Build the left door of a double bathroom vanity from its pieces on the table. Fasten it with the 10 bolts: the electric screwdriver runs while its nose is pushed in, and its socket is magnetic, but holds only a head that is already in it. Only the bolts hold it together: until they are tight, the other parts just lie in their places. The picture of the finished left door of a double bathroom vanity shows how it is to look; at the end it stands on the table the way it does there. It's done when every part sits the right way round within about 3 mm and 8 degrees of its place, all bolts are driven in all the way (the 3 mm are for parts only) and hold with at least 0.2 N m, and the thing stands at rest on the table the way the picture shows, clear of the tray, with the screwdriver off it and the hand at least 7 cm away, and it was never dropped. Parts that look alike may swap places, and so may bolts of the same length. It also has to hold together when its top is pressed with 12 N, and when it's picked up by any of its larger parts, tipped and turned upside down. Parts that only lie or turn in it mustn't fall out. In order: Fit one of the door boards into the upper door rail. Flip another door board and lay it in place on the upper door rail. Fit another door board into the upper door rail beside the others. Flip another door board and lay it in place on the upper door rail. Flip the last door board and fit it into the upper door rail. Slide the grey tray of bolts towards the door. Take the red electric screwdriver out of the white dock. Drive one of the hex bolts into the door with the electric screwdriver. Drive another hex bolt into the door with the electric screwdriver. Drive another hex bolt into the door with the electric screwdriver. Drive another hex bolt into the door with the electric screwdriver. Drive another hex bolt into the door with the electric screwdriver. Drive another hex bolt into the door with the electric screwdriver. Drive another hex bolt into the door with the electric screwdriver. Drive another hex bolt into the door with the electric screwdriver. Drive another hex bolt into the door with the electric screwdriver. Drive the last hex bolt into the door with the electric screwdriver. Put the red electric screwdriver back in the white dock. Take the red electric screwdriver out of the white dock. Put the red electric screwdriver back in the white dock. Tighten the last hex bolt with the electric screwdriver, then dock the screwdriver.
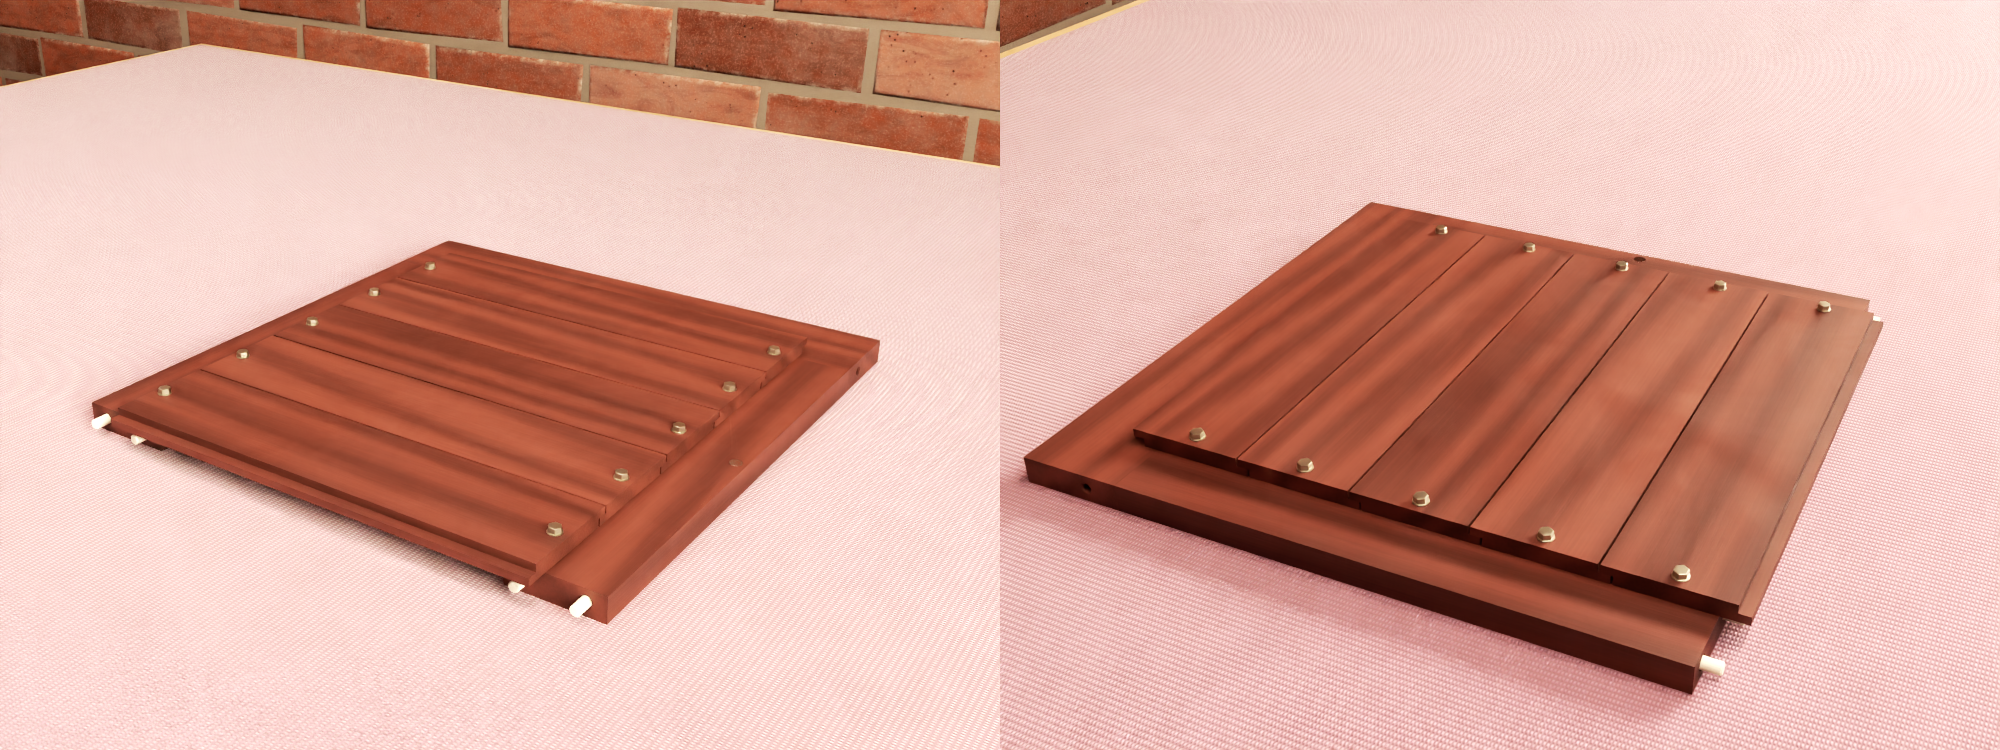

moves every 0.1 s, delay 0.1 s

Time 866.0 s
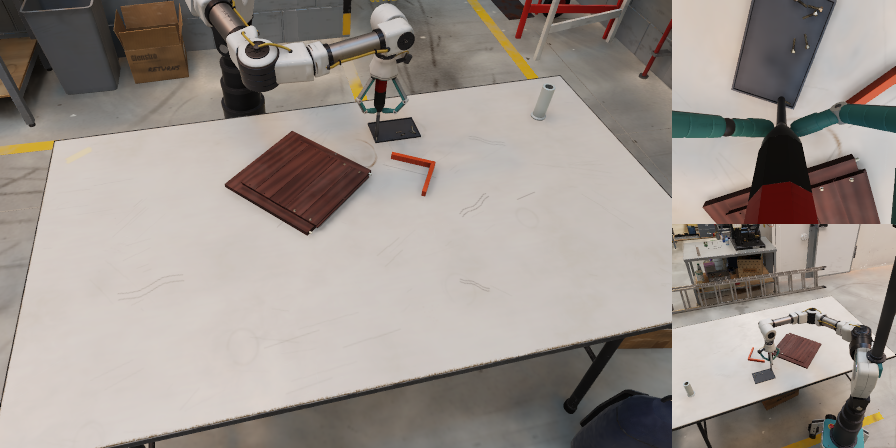C549 R532733562498600497501497400018t500484666i513506666m486507666e454666526

hold
hold
hold
hold
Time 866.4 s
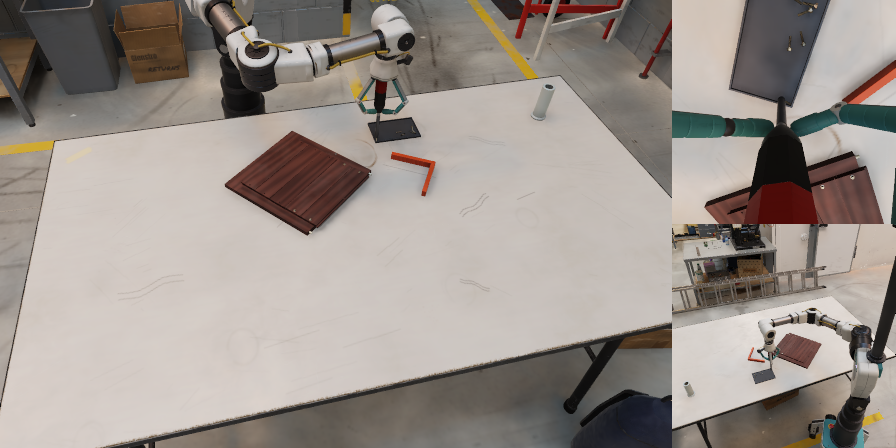C549 R532733561498600497499497400018t500484666i513506666m486507666e454666526

Ri494495496
hold
R500495502
R500493503499501499500
R499490507495506499500
R499489511491512498500
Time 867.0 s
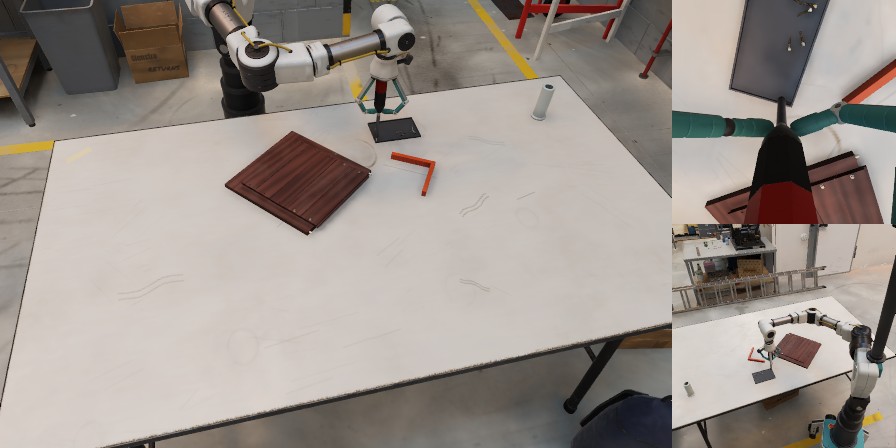C549 R532733562498600497498497400018t500484666i513506666m486507666e454665526

R498491517486520498500
R499495521482525497500e525491517
R499498524479529495500e531482521
R499501525478530493500e534472524
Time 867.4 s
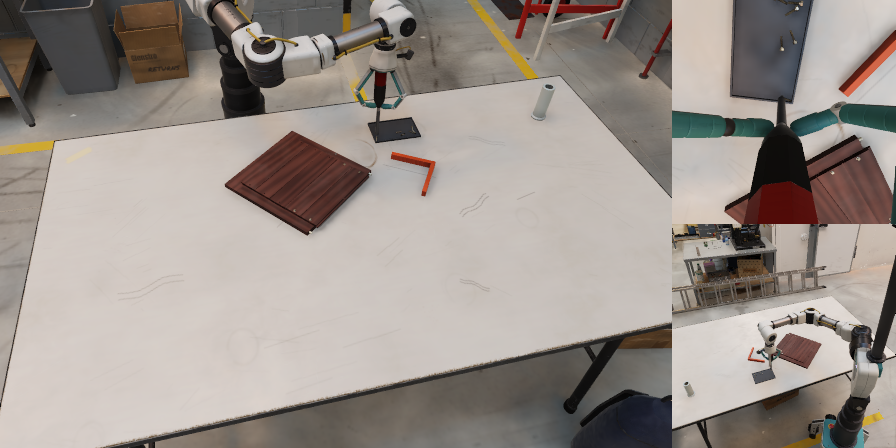C549 R532731565498599485481485403018t500484666i513506666m486507666e459664529

R498502524478530490500e536464527
R499504523478529489500e538461532
R499504521478528487500e539461537
R498506522478527486500e540463545
